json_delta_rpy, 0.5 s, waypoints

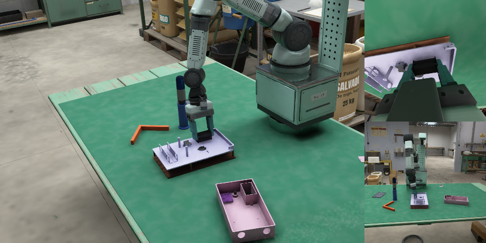R 405 -39 66, 2 21 -98, -100 8 -1, 57. Camera 1069 1182 854, -38 -80 -46, -88 46 -8

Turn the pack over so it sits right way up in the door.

{"arm": {"position": {"x": -0.1, "y": -0.4, "z": -2.4}, "rotation": {"roll": 0.0, "pitch": -0.1, "yaw": -0.4}, "grip": 0.50}}
